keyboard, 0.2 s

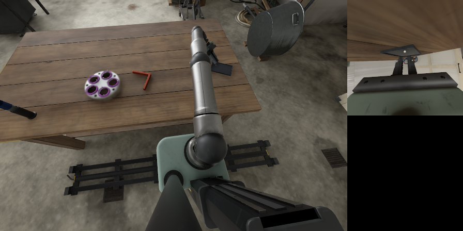R 299 595 685, 66 53 -53, 63 -1 78, 12. Base. Camera 631, 0 91 40, 100 0 0

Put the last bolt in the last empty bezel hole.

> d2 f4 s1
